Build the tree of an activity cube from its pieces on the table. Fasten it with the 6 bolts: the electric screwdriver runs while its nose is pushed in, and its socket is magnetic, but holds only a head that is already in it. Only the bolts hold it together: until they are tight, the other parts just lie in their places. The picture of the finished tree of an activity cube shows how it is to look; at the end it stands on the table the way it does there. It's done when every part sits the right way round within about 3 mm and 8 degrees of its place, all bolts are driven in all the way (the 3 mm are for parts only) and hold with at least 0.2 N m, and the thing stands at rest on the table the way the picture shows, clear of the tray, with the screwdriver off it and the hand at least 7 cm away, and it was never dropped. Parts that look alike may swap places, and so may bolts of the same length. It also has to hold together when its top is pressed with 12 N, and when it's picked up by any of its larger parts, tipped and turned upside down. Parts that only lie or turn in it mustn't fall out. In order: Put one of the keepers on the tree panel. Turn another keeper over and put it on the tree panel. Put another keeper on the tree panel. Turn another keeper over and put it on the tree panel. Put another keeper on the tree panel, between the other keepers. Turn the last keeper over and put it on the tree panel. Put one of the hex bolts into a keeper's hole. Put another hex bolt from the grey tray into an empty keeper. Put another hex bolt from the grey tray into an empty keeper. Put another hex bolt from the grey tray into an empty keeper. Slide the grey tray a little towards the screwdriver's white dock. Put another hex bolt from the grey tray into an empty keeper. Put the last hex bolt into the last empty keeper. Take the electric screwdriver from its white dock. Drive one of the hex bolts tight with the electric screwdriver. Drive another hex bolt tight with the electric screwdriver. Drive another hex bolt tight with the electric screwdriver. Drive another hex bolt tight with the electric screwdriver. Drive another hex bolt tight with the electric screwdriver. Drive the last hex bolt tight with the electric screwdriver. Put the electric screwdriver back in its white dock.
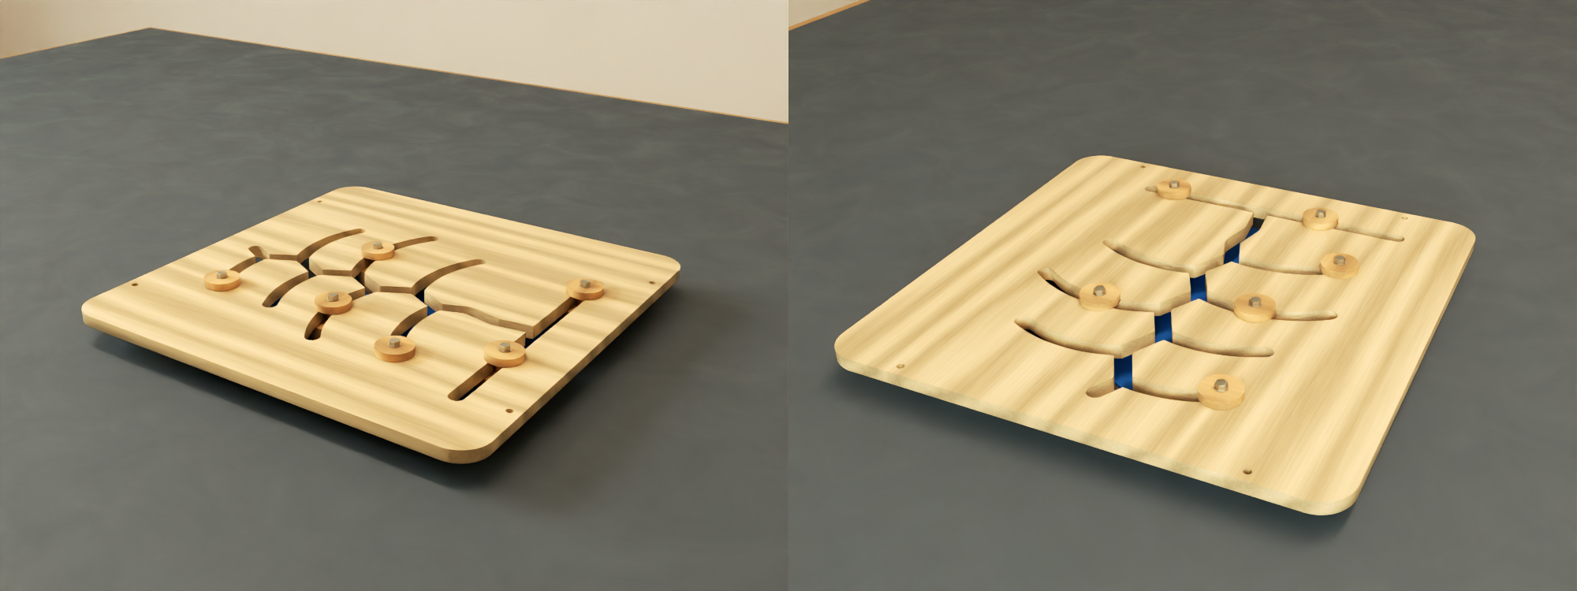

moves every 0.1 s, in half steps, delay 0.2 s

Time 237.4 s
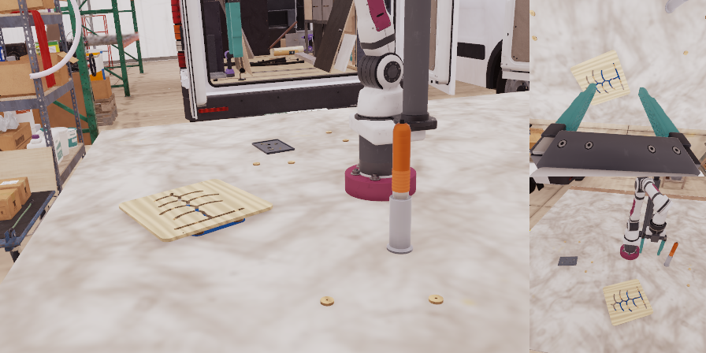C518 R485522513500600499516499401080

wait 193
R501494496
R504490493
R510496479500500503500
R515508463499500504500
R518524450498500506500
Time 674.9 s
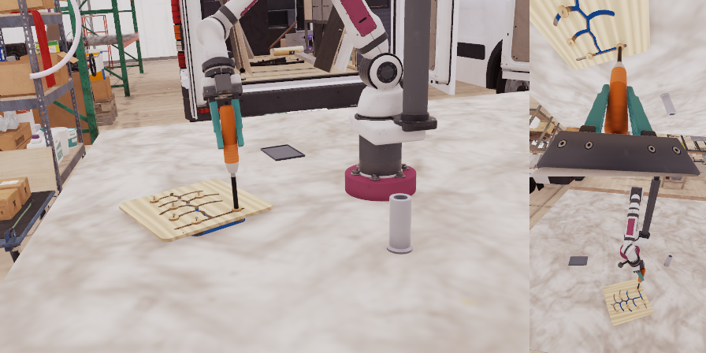C518 R480567513512590459597498523031

R486478488
R473476482
R459478471499498502500
R450482463500496503500
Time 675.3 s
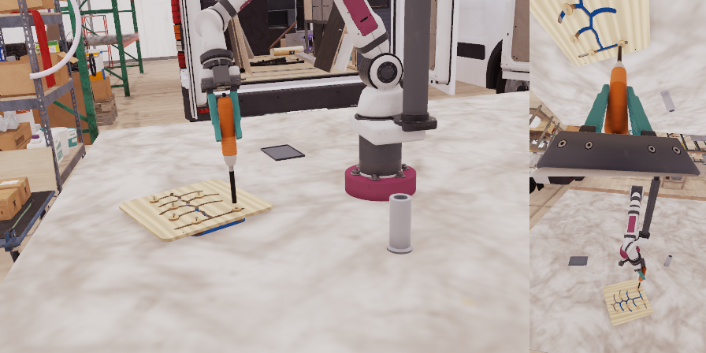C518 R478563512512590459597498523031

R448486462500496503500
R452490464499496502500
R459494471
R467498477
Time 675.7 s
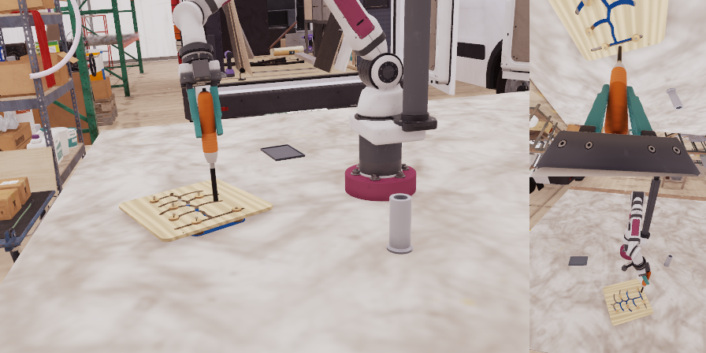C518 R467559504512591460597498526031

R476500482499500504500
R483500489
R491500495
hold
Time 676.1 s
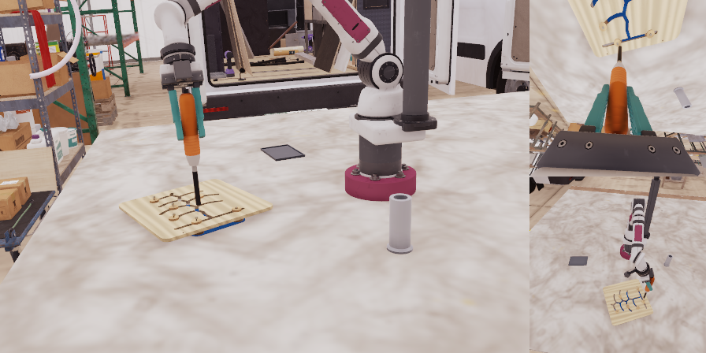C518 R461559500512591460596500527031

hold
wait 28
R500500500
R500502500
R501504498
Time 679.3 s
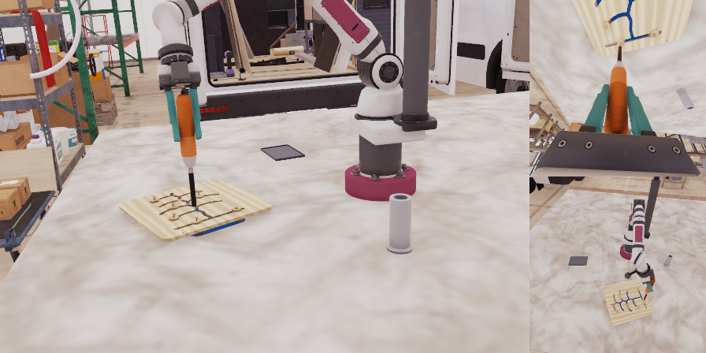C518 R460560499511591460596500527031

R500504500
R502502501
R502502501
hold
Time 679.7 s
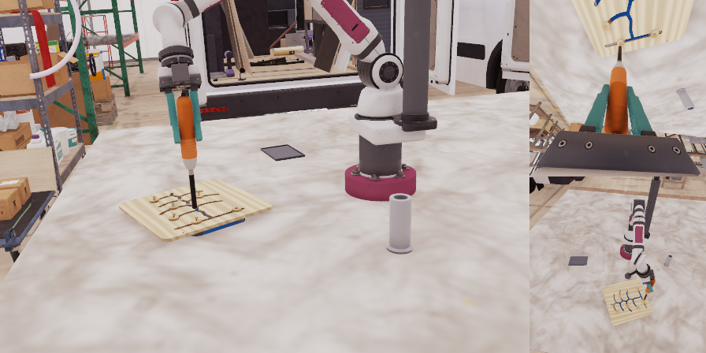C518 R460561499511591460596500527031

R500500500
R500500500
R500502500
R500502500
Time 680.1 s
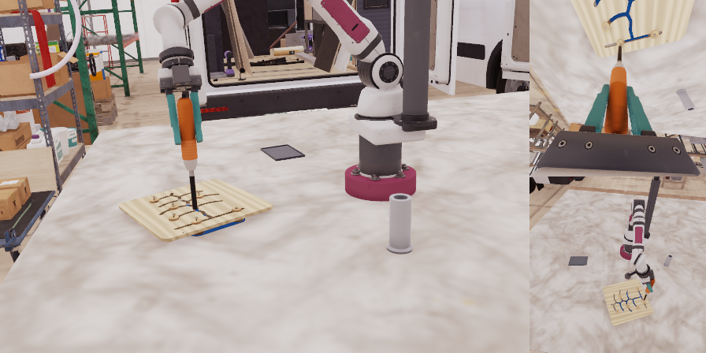C518 R460561499511591460596500527031

hold
R500500500
R500502500
hold
